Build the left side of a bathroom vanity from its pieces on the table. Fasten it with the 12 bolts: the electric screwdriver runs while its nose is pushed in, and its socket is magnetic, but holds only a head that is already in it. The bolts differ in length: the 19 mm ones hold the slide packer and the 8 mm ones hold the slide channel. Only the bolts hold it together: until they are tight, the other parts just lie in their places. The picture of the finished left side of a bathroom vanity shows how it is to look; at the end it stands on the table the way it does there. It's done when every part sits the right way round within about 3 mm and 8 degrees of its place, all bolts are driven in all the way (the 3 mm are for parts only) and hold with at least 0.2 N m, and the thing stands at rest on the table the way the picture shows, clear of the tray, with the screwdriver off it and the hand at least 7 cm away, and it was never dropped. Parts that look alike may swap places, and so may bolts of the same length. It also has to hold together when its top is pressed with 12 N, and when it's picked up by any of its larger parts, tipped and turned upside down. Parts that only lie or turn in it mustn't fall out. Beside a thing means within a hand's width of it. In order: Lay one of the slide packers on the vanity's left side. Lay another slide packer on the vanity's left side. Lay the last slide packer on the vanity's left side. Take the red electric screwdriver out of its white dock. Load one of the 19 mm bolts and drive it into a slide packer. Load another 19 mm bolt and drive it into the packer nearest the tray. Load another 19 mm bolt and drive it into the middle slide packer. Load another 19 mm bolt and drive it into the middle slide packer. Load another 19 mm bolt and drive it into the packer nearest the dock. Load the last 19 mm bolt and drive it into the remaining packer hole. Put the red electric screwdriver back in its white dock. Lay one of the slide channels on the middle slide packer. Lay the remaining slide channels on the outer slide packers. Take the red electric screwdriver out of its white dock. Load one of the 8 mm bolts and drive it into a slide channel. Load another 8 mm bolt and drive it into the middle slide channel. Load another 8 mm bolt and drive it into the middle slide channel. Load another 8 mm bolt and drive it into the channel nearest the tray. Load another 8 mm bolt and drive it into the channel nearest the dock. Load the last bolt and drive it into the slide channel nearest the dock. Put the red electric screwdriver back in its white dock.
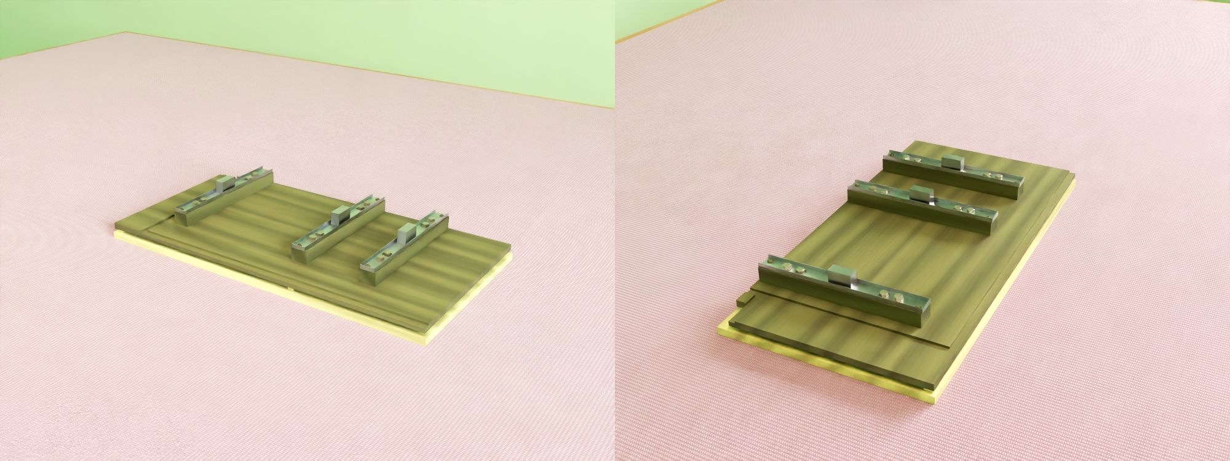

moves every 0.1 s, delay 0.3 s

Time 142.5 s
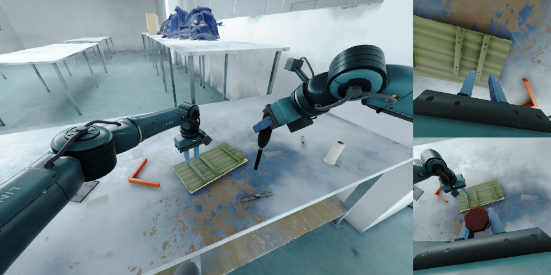C534 R538554343467576556586500551030e623532283 L486610369501600499419500441030e447545305

B492534500
B492534500
B493531500
B494526500
B495520500
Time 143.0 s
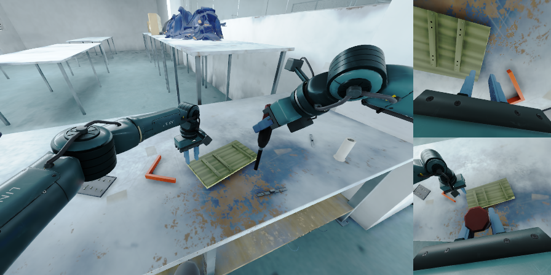C534 R538554343467576556586500551030e624532284 L486610369501600499419500441030e448545305

B496513500
hold
hold
hold
hold
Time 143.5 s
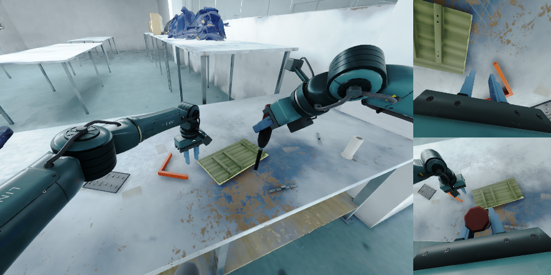C534 R538554343467576556586500551030e623532283 L486610369501600499419500441030e447545305

hold
hold
hold
hold
hold
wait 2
